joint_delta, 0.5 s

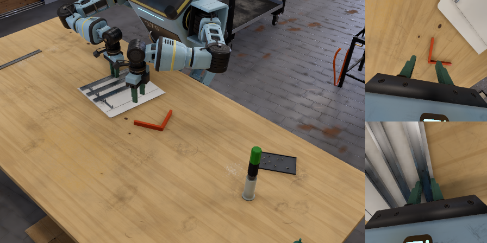R joints 102 29 -90 128 71 -93 105, 344 -79 782, 0 -1 -100, -11 -99 1, 24. L joints 127 53 -88 100 -85 97 -24, 524 300 941, 0 0 -100, -94 -34 0, 50. Torso joints 354. Base. Camera 1497 1420 2036, -57 -52 -64, -69 73 3

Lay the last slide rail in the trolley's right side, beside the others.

R503499504503506496503514 B500500500
